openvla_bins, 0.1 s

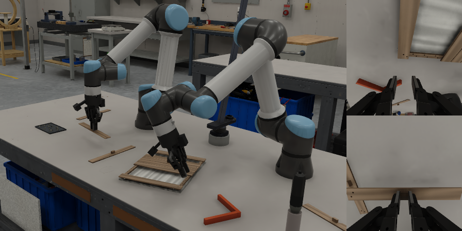R -373 42 1903, -3 95 30, -64 -25 73, 17. L 37 191 1454, 41 90 18, 26 -30 92, 32. Camera 698, 3 -96 -29

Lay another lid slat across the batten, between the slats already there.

140 130 116 127 124 126 0 144 129 122 130 120 128 96
